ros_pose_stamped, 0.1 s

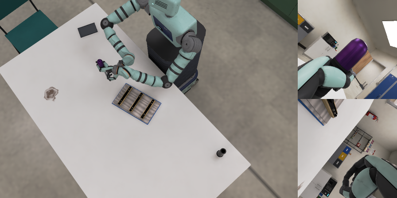R 596 -49 178, 76 -60 -27, 62 78 0, 0, tips 14 33 90, 16 43 92, 5 36 58. L 595 -91 352, 1 -99 14, -100 -1 -5, 0, tips 30 -53 87, 16 -28 65, 5 -26 63. Base. Camera 830 813 1909, -19 -29 -94, -76 64 -5
right_pose: {position: {x: 0.5957, y: -0.0487, z: 0.1776}, orientation: {x: 0.262, y: 0.751, z: -0.199, w: 0.573}}
right_gripper: {position: 0.0000}
right_thumb: {thumb_x: 0.0141, thumb_y: 0.0331, thumb_z: 0.0904}
right_index: {index_x: 0.0158, index_y: 0.0434, index_z: 0.0922}
right_middle: {middle_x: 0.0051, middle_y: 0.0361, middle_z: 0.0582}
left_pose: {position: {x: 0.5953, y: -0.0907, z: 0.3523}, orientation: {x: 0.455, y: -0.474, z: 0.548, w: 0.518}}
left_gripper: {position: 0.0000}
left_thumb: {thumb_x: 0.0304, thumb_y: -0.0533, thumb_z: 0.0866}
left_index: {index_x: 0.0163, index_y: -0.0278, index_z: 0.0646}
left_middle: {middle_x: 0.0046, middle_y: -0.0261, middle_z: 0.0627}
base: {forward: 0.0000, left: 0.0000, turn_left: 0.000}

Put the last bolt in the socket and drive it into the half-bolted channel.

right_pose: {position: {x: 0.5954, y: -0.0486, z: 0.1778}, orientation: {x: 0.262, y: 0.751, z: -0.199, w: 0.573}}
right_thumb: {thumb_x: 0.0141, thumb_y: 0.0349, thumb_z: 0.0895}
right_index: {index_x: 0.0159, index_y: 0.0425, index_z: 0.0917}
right_middle: {middle_x: 0.0050, middle_y: 0.0363, middle_z: 0.0578}
left_pose: {position: {x: 0.5959, y: -0.0909, z: 0.3499}, orientation: {x: 0.456, y: -0.476, z: 0.547, w: 0.516}}
left_thumb: {thumb_x: 0.0281, thumb_y: -0.0632, thumb_z: 0.0802}
left_index: {index_x: 0.0180, index_y: -0.0368, index_z: 0.0408}
left_middle: {middle_x: 0.0049, middle_y: -0.0391, middle_z: 0.0468}
base: {forward: 0.0000, left: 0.0001, turn_left: 0.000}
